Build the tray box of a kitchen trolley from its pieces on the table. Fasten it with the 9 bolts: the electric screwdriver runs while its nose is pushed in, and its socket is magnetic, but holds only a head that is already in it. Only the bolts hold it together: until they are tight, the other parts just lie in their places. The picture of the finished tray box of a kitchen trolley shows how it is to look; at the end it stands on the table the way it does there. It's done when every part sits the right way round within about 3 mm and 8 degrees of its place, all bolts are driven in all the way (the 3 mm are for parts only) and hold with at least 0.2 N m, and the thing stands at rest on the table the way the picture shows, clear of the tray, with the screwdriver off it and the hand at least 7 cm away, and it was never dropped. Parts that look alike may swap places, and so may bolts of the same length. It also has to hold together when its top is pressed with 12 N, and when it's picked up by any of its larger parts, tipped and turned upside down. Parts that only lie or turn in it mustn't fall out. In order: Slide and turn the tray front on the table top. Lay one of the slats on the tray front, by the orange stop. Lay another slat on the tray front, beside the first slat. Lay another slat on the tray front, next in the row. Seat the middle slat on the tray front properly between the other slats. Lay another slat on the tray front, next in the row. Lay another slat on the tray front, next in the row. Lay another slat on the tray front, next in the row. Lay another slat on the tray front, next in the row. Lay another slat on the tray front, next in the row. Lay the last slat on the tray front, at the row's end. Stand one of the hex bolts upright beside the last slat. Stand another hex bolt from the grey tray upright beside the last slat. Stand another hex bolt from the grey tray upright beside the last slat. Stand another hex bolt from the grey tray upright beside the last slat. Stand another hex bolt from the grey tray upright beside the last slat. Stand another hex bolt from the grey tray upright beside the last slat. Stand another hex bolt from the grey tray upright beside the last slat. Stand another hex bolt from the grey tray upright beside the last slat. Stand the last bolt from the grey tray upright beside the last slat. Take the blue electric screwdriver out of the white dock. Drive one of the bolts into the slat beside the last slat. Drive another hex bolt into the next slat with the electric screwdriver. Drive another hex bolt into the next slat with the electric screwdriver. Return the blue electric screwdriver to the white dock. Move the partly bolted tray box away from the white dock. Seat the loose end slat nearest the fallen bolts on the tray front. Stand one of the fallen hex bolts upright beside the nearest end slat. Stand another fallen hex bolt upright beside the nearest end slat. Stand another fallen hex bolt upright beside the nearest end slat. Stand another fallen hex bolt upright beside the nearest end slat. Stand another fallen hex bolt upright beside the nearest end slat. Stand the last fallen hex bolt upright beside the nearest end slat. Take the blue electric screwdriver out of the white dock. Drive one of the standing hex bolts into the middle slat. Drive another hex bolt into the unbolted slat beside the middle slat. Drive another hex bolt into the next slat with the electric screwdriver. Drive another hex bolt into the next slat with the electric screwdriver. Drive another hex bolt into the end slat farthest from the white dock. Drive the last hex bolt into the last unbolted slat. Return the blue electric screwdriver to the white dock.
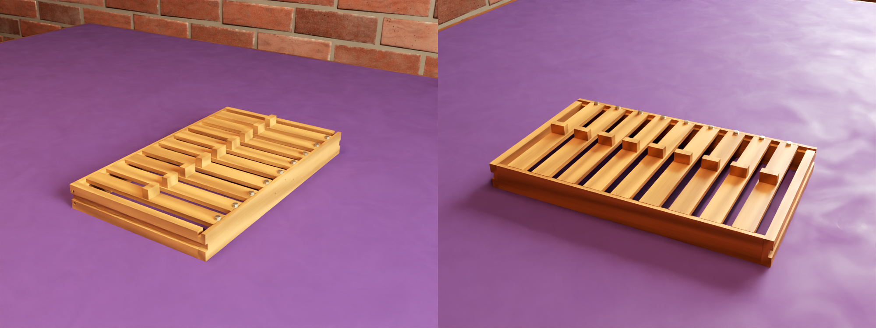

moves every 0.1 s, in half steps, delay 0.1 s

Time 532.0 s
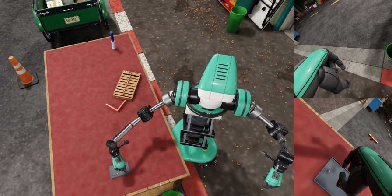C555 R452882360502600497543497410002t517534606i518559608m506543574r490540566l479539559e493836443 L671830322499600500545500589014t515474624i515433626m506457575r490460566l479461559e719827403

hold
hold
R500500500500498500500
hold
R502500499500500500500
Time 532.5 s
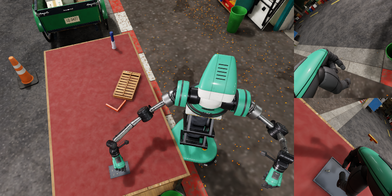C555 R452882360502600497544497410002t517534606i518559608m506543574r490540566l479539559e493836443 L671830322499600500545500589014t515474624i515433626m506457575r490460566l479461559e719827403

hold
hold
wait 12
R501504502t500499500i499501500
R507514505
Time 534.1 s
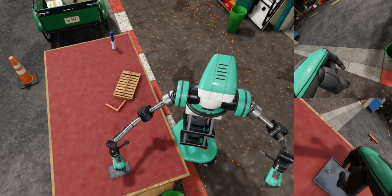C555 R452882359502600497544497410002t517534606i518559608m506543574r490540566l479539559e493836443 L671830322499600500545500589014t515474624i515433626m506457575r490460566l479461559e719827403

R516526507i500501500
R522540510
R523544512
R517538509
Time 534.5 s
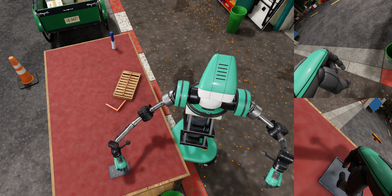C555 R455888361502600497544497410004t517533606i518560608m506543574r490540566l479539559e494840446 L671830322499600500545500589014t515474624i515433626m506457575r490460566l479461559e719827403

R509526504
R504516502
R500508500
hold
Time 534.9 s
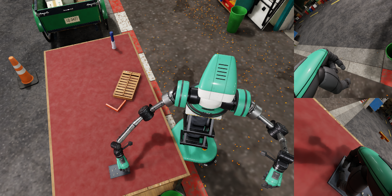C555 R458894362502600497544497410004t517533606i518560608m506543574r490540566l479539559e495843449 L671830322499600500545500589014t515474624i515433626m506457575r490460566l479461559e719827403

hold
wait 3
R499500503
R501502502
R500504500
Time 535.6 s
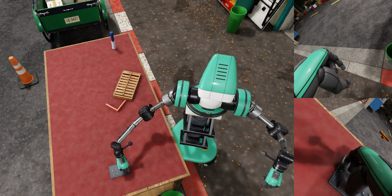C555 R458895362502600497544497410004t517533606i518560608m506543574r490540566l479539559e495843449 L671830322499600500545500589014t515474624i515433626m506457575r490460566l479461559e719827403

hold
R500502500
R500502500
R500502500
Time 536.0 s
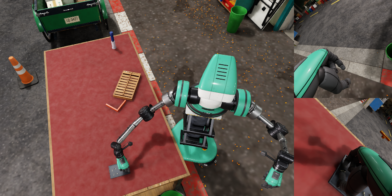C555 R458895362502600497544497410004t517533606i518560608m506543574r490540566l479539559e495843448 L671830322499600500545500589014t515474624i515433626m506457575r490460566l479461559e719827403

R500502500
R500502500
R500502500
R500500500
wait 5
Rt500502500i500498500
Rt500505500i500495500
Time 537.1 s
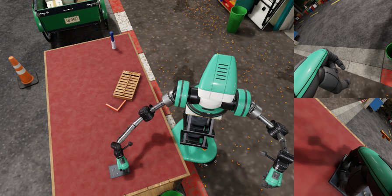C555 R458896362502600497544497410004t517533606i518560608m506543574r490540566l479539559e495843448 L671830322499600500545500589014t515474624i515433626m506457575r490460566l479461559e719827403

hold
R500502500i500495500
Ri500495500
R501502502t500501500
